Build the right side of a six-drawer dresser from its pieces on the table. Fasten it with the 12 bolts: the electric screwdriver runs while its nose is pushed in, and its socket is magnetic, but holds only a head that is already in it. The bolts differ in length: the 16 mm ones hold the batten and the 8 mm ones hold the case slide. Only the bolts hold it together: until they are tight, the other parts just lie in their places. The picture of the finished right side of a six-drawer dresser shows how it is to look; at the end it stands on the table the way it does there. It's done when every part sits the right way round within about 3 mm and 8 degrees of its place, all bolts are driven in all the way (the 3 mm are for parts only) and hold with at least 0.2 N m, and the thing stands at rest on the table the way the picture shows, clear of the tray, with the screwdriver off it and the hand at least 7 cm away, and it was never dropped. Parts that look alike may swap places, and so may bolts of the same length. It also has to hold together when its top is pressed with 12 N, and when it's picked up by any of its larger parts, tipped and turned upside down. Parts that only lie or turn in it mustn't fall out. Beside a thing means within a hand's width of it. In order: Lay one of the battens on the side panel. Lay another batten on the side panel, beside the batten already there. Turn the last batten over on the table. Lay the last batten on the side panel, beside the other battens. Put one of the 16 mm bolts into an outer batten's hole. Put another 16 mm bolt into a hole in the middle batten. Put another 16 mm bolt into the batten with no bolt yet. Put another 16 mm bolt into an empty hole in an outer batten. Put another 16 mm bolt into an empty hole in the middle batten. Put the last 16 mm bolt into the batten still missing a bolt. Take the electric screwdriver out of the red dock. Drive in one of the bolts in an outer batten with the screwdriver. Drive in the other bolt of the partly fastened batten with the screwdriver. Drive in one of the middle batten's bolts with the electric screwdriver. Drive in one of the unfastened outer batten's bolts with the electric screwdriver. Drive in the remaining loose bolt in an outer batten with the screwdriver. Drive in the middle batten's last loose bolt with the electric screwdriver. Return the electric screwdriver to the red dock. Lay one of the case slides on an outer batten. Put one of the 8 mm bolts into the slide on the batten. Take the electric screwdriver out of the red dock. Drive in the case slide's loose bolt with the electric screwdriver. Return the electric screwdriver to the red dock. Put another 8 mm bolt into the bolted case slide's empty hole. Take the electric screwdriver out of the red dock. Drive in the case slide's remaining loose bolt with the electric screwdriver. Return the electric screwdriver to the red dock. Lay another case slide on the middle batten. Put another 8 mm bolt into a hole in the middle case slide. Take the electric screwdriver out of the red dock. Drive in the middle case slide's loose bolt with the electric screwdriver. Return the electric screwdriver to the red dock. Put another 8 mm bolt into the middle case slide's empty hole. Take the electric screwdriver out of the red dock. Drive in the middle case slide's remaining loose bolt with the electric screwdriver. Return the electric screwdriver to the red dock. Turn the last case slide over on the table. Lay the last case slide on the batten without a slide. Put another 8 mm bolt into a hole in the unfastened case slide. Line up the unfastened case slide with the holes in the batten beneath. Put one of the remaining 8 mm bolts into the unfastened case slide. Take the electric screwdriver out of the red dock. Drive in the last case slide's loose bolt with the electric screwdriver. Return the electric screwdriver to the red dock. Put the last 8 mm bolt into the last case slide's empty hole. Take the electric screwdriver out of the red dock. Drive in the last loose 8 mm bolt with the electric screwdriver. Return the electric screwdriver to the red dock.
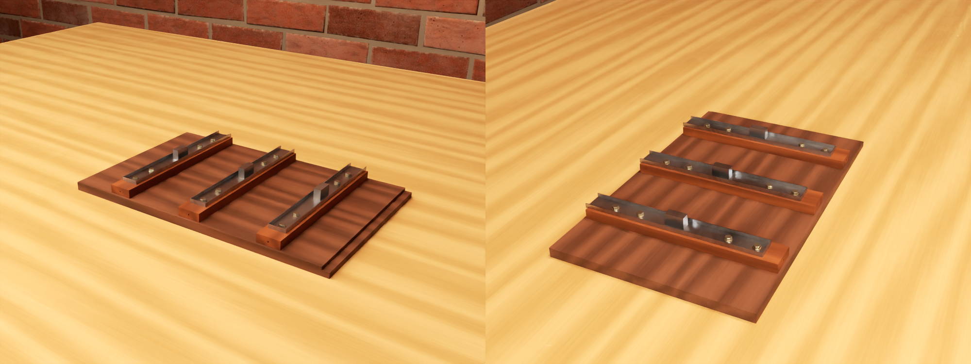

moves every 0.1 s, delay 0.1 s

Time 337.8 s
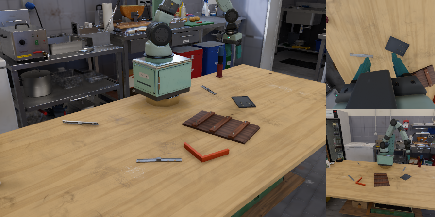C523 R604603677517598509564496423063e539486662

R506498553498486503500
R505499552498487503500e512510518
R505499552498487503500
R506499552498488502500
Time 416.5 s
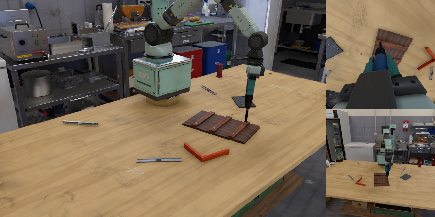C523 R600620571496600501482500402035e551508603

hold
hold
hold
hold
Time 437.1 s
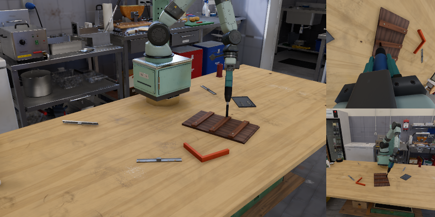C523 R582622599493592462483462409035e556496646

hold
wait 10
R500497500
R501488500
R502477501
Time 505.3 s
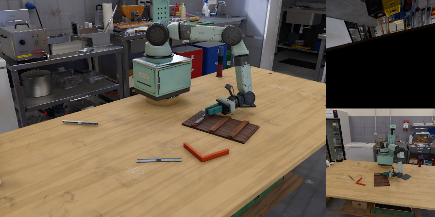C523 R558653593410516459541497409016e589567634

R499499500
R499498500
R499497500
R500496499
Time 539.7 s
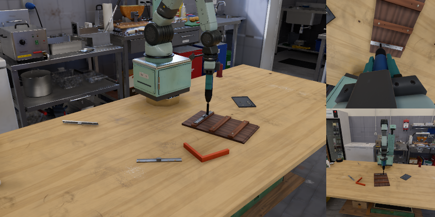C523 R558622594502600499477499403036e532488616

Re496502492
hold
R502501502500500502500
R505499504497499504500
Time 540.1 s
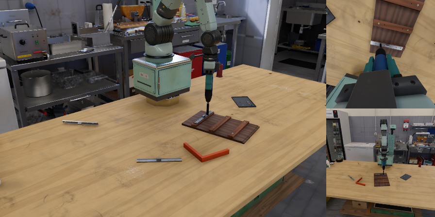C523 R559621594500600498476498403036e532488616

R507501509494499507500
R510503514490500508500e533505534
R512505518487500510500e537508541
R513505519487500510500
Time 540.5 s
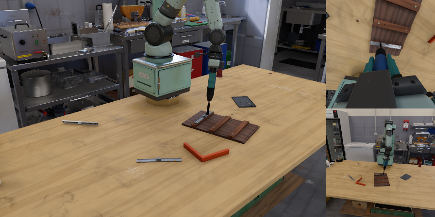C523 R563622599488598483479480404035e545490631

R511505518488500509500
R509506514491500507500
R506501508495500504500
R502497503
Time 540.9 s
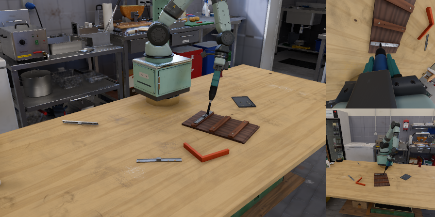C523 R567623605478592468482464409036e554494645

R500495500
hold
hold
hold
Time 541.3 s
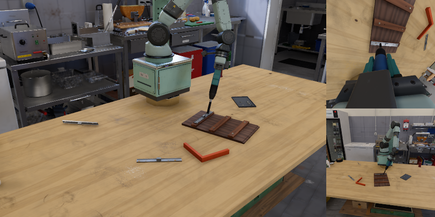C523 R567622605478592469482464408036e554494645

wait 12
R500492500
R500481500
R503470506500498500500
R507461515501495500500
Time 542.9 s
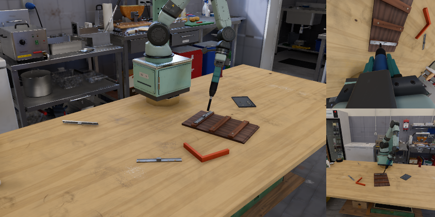C523 R567615606478592468483464408036e547489646

R513462525502490499500
R518470533503487498500
R521479539504485498500
R523484542504483498500
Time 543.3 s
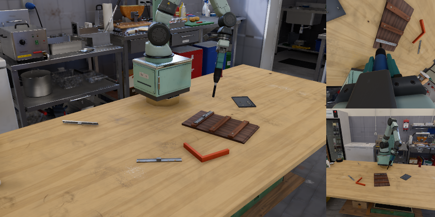C523 R574602620486594469499469405036e534482649

R524489543504483498500
R525492546505484499500
R525495547505484499500
R523497546504484499500
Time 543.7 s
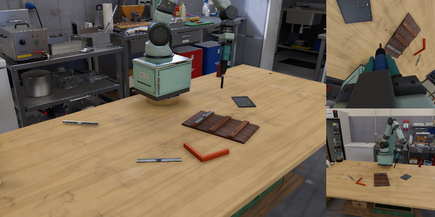C523 R585598639495596473522475406036e532482653

R522497547505485499500
R522496547505485500500
R521496547504486500500
R519496547504487500500
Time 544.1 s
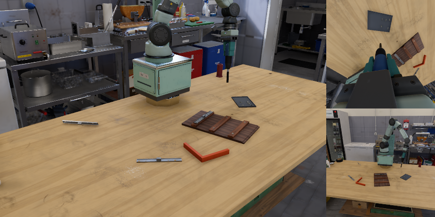C523 R594597660501598479542481411036e536484657

R517497549504487500500
R515498551504487500500
R514499551503488500500
R512498551503489500500
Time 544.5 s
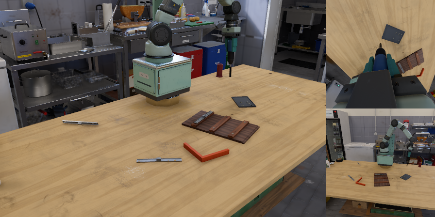C523 R601597682504599485559486420036e542487663

R511498551503489501500
R511499554503489501500
R510500553503490501500
R508499552503491501500e512514522
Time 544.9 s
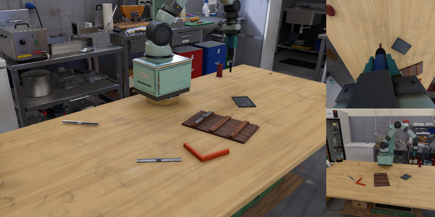C523 R606597705504599490571490430036e548493670

R506499552503491501500
R506499553503490501500
R504500553503491501500
R501500554503491501500
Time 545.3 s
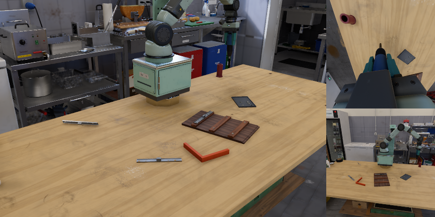C523 R608597728503600494580494441036e554501681

R498500553502491501500
R496500552502492501500
R495501552502492501500
R496502551502492501500
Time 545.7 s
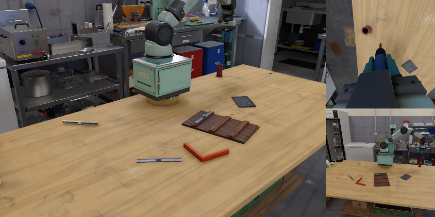C523 R606597751502600497587497451036e557511692

R496504545502493501500
R495505537502495501500
R496508525501497500500
R498510513501498500500
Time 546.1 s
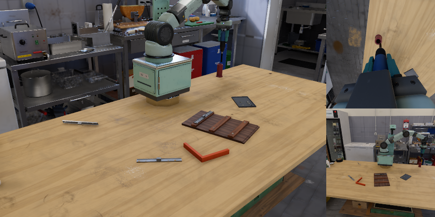C523 R604600767501600499591499458036e558522703

R499507505
R500502502
hold
hold
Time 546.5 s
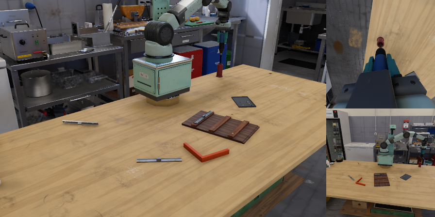C523 R604602769500600500591500459036e558524704

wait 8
R500500499
R500506498
R500513497
R500521498
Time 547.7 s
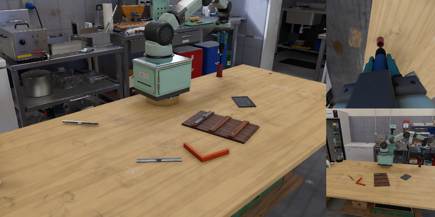C523 R604604768500600500591500459036e559524703

R500525499
R500525499
R500525498
R499523498
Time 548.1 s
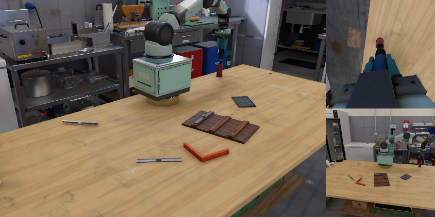C523 R604615768500600500591500459036e561528704

R499517499
R500512501
R500508501
R500506501
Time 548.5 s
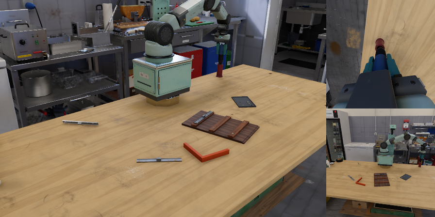C523 R604622767500600500591500459036e561531705

hold
hold
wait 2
R500504502
R500502503
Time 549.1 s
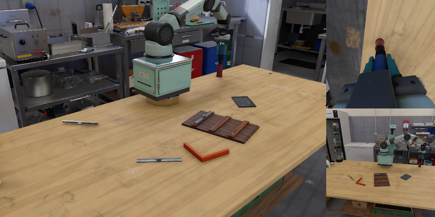C523 R604622767500600499591499459036e561531706

R500501503
R500500502
hold
R500499500
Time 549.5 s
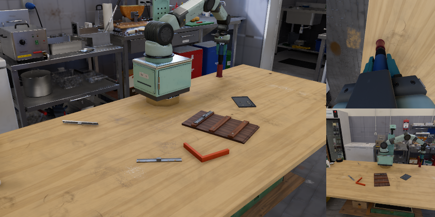C523 R604622768500600500591500459036e561532706

hold
R500501500
R500501500
R500501500
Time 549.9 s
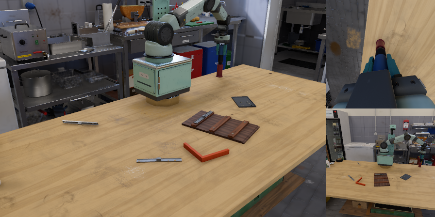C523 R604623768500600500591500459036e561532706

R500500500
R500500500
R500501500
R500501500
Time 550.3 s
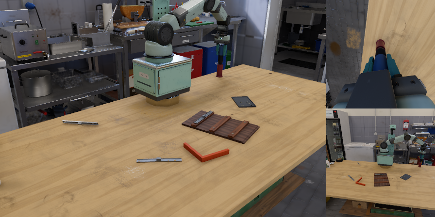C523 R604624768500600500591500459036e562532706

R500501500
hold
R500501500
hold
hold
R501500500
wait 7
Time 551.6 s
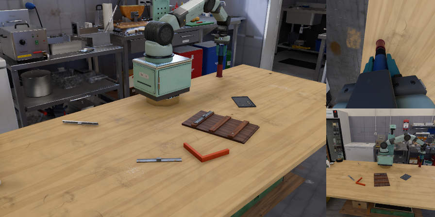C523 R604624768500600500591500459036e562533706

R500501500500500499520
hold
hold
hold
hold
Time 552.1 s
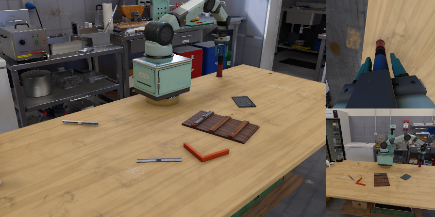C523 R604625768501600500591500459056e562532706

hold
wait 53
R500493501
R499482501
R499468501
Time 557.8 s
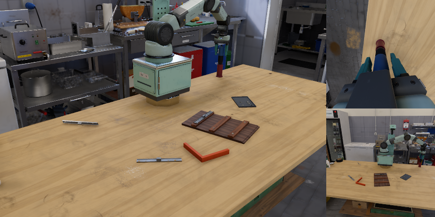C523 R604621768501600500591499459056e561531706

R499456501500500500470
R502455490500502500500
R505464471499504501500
R508479457499507501500
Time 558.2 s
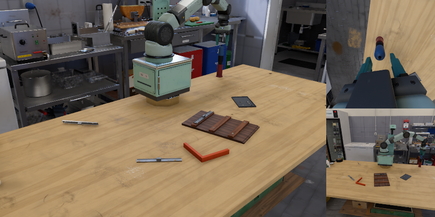C523 R605604763500600500590500457039e559520700

R508489452499508501500
R508497448499509501500
R509500446499510501500
R509501444498510501500
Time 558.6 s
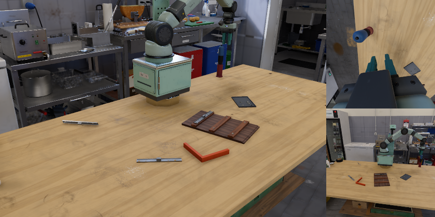C523 R609601740499600499583500445026e559508686

R507502446498510501500
R505503445499511501500
R502503444499511501500
R500504444499511501500
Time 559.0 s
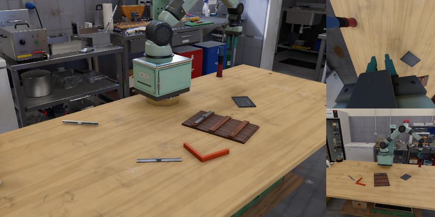C523 R611602717498600497574500432026e557501674

R499506444499511501500
R498507446499512502500
R499507447498512502500
R499509450498512501500
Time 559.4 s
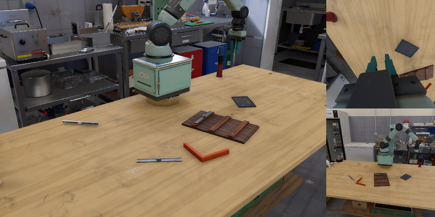C523 R610605693495600496560500420026e556497664

R497513449499513501500
R497517449499513502500
R496521449499513502500
R496524455499512501500
